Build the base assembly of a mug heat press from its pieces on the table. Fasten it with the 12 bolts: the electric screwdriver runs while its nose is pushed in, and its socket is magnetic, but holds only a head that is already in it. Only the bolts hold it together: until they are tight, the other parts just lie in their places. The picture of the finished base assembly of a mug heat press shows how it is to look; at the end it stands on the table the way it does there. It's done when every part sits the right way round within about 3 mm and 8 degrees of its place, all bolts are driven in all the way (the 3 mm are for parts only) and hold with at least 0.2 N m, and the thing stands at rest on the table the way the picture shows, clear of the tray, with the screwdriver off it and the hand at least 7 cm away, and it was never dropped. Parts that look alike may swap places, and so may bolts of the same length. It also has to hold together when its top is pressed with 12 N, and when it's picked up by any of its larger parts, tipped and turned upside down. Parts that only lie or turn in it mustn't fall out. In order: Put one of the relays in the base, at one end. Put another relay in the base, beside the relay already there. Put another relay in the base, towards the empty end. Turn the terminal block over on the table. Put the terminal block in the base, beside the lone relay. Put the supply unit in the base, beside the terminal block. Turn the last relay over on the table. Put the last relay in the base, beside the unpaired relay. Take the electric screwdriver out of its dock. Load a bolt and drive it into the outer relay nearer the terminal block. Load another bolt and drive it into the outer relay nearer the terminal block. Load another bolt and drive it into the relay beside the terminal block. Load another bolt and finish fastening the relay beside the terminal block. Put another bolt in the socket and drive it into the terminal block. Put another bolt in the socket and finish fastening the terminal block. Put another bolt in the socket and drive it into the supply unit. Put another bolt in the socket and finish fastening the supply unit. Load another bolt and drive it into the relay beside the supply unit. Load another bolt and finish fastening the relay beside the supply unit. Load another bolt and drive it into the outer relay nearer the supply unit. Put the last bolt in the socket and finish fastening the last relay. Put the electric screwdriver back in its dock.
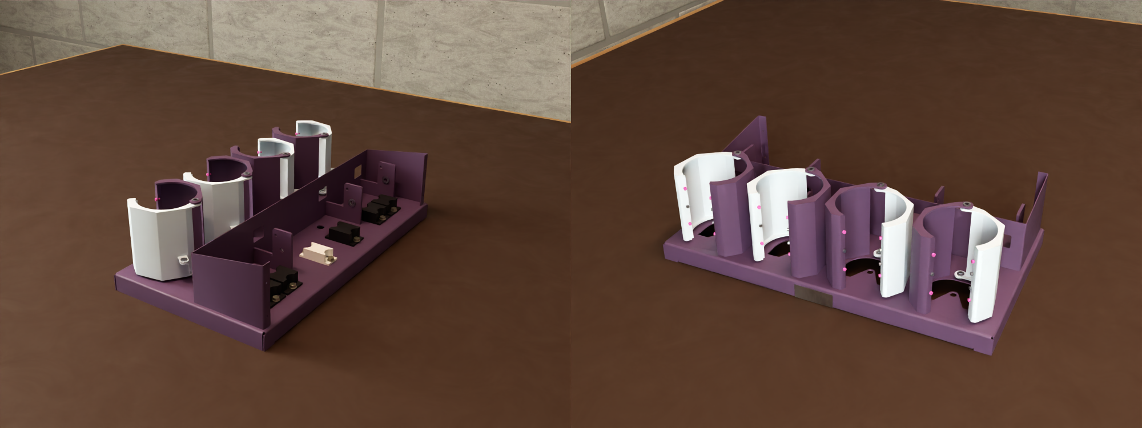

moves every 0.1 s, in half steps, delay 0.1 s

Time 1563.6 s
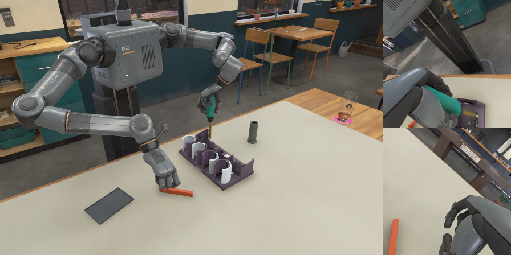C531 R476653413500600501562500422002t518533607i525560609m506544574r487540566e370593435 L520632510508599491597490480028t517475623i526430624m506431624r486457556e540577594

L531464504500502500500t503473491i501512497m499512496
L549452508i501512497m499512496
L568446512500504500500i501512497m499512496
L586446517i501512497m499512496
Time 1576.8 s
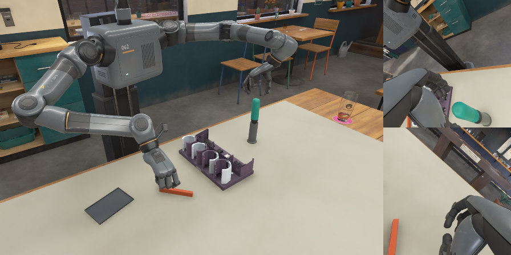C531 R476653413500600501562500422002t518533607i525560609m506544574r487540566e370592435 L572614520508599491595490472066t517494624i527412624m506412624r487460566e543561586

hold
hold
hold
hold
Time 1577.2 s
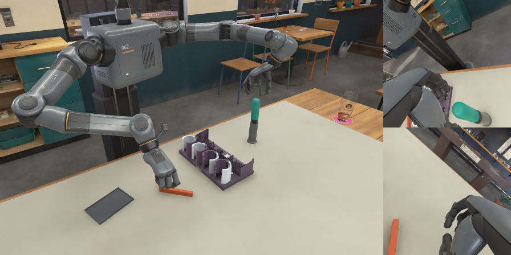C531 R476653413500600501562500422002t518533607i525560609m506544574r487540566e370592435 L572614520508599491595490472066t517494624i527412624m506412624r487460566e543561586

done
